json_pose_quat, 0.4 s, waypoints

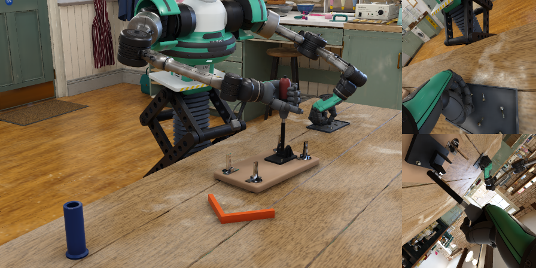R 671 -129 201, 86 50 -11, -51 83 -23, 0, tips 35 62 103, 20 36 70, 5 35 70, -9 30 67, -21 29 66. L 414 261 0, -4 5 -100, 68 73 1, 0, tips 17 -41 105, 19 -54 107, 6 -44 64, -10 -42 57, -22 -41 52. Base. Camera 1634 -1265 594, -75 59 -31, 62 78 -1
{"right": {"position": [0.671, -0.129, 0.201], "rotation": [0.662, -0.278, 0.690, 0.097], "gripper": 0.000, "thumb": [0.035, 0.062, 0.103], "index": [0.020, 0.036, 0.070], "middle": [0.005, 0.035, 0.070], "ring": [-0.009, 0.030, 0.067], "little": [-0.021, 0.029, 0.066]}, "left": {"position": [0.414, 0.261, 0.000], "rotation": [0.030, -0.364, -0.931, -0.016], "gripper": 0.000, "thumb": [0.017, -0.041, 0.105], "index": [0.019, -0.054, 0.107], "middle": [0.006, -0.044, 0.064], "ring": [-0.010, -0.042, 0.057], "little": [-0.022, -0.041, 0.052]}, "base": [0.000, 0.000, 0.000]}

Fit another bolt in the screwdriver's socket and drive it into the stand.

{"right": {"position": [0.671, -0.129, 0.202], "rotation": [0.660, -0.278, 0.691, 0.097], "thumb": [0.034, 0.065, 0.102], "index": [0.021, 0.044, 0.057], "middle": [0.005, 0.042, 0.055], "ring": [-0.010, 0.040, 0.050], "little": [-0.021, 0.039, 0.047]}, "left": {"position": [0.413, 0.261, 0.020], "rotation": [0.029, -0.364, -0.931, -0.016], "thumb": [0.018, -0.043, 0.104], "index": [0.019, -0.052, 0.106], "middle": [0.006, -0.044, 0.066], "ring": [-0.010, -0.042, 0.058], "little": [-0.021, -0.041, 0.053]}}
